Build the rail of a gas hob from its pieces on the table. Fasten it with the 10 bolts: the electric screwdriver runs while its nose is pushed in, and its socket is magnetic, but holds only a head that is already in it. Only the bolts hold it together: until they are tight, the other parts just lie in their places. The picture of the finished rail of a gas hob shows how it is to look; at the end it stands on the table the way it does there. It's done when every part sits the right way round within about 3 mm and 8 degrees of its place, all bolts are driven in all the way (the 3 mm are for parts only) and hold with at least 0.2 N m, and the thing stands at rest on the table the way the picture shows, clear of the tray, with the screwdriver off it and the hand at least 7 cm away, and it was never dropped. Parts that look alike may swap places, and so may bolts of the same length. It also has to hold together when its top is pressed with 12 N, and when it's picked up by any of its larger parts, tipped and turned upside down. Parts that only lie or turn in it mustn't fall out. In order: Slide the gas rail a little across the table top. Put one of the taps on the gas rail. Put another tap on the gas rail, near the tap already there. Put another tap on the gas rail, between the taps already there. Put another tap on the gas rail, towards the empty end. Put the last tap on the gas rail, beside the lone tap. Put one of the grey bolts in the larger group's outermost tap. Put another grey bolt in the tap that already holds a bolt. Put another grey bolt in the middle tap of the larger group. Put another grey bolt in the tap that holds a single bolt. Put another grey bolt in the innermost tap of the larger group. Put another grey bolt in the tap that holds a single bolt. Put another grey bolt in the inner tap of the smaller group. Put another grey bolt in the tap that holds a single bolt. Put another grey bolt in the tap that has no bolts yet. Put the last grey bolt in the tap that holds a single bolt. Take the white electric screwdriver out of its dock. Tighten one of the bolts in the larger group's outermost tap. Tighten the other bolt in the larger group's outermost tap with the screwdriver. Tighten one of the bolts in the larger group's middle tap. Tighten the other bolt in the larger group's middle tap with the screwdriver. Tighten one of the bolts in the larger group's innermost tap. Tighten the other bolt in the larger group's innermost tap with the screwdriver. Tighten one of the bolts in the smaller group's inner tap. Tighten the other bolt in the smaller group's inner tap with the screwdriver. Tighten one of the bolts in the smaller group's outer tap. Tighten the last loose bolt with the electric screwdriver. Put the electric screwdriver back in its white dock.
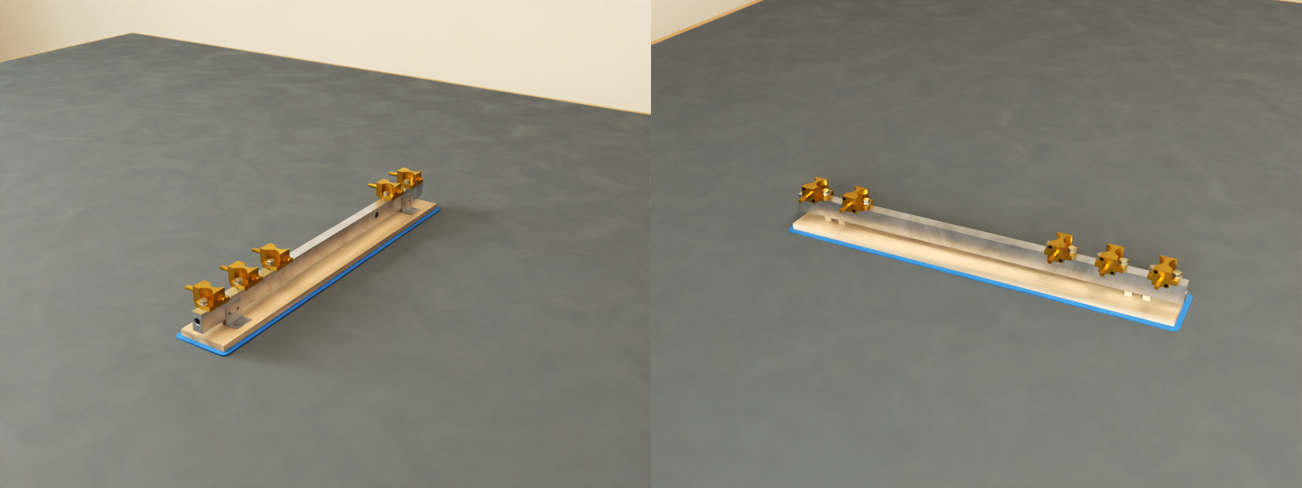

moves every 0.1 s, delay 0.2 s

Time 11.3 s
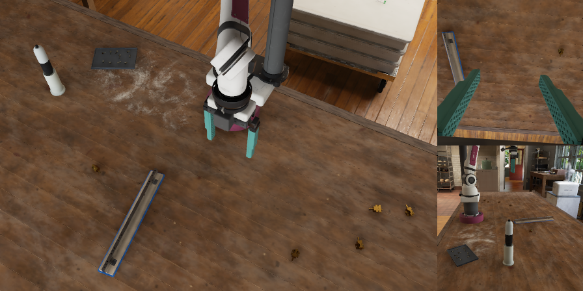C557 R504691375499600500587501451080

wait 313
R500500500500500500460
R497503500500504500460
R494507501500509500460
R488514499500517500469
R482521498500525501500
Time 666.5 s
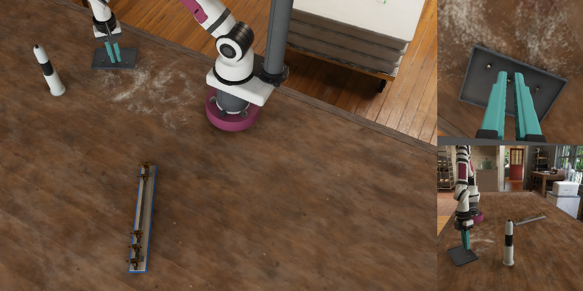C557 R411769513501600501404501472010

R501494499500500500532
R500496500
R500498500
hold
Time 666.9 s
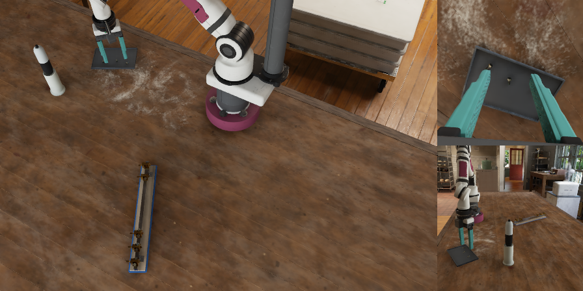C557 R411767512501600501404501472064

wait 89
R500500501500500500460
R499500503500501500460
R499501504500500500460
R499503504500500500460
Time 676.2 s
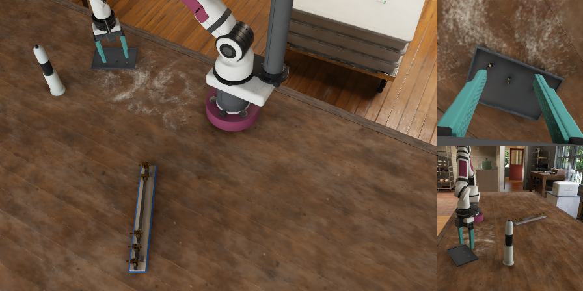C557 R411766513501600501404501472060

R499505503500500500472
R499505502
R500504502
hold
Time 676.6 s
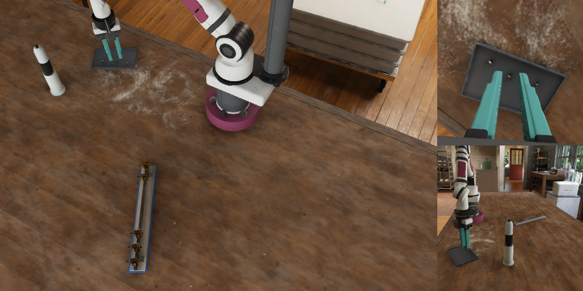C557 R410768514501600500404501472010

R500500500
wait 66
R500501499
R500503498500499500500
R500506498
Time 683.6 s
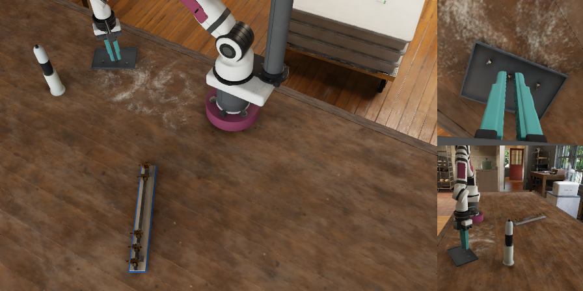C557 R410768514501600501404501472010

R500508497500499500500
R501507498500499500500
R501505499500499500500
R501503500
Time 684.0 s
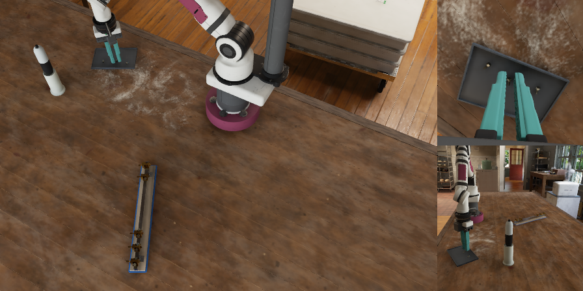C557 R410771513501600501404501471010

R500502500
hold
hold
hold
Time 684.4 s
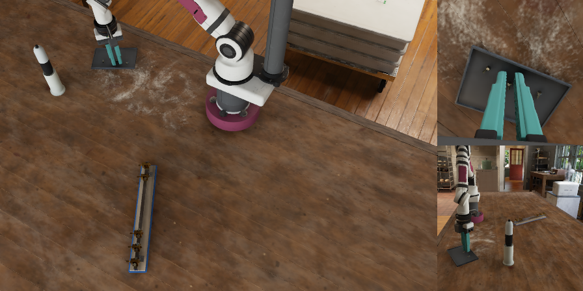C557 R411772513501600501405501470010

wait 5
R499501500
hold
R500500501
hold
hold
hold
